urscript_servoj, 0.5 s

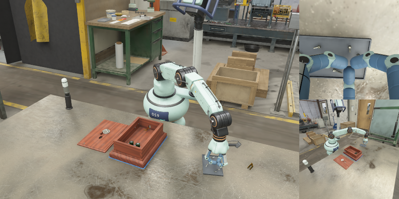R joints -42 61 40 -4 69 54, 485 482 39, -1 7 -100, 98 -20 -3, 6, tips 0 -11 132, 10 5 132, -10 5 132. Torso joints 180. Base. Camera 1561 565 907, -82 -34 -45, -39 92 2
servoj([-0.7367, 1.0560, 0.7060, -0.0708, 1.1988, 0.9493])
rq_move(244)
set_thumb([0.000, -0.011, 0.132])
set_index([0.010, 0.005, 0.132])
set_middle([-0.010, 0.005, 0.132])
set_torso([0.180])
set_base([0.000, 0.000, 0.0000])

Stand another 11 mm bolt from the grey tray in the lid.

servoj([-0.7450, 1.1163, 0.6386, -0.0705, 1.2091, 0.9203])
rq_move(243)
set_middle([-0.010, 0.005, 0.133])
set_base([0.000, 0.000, 0.0001])
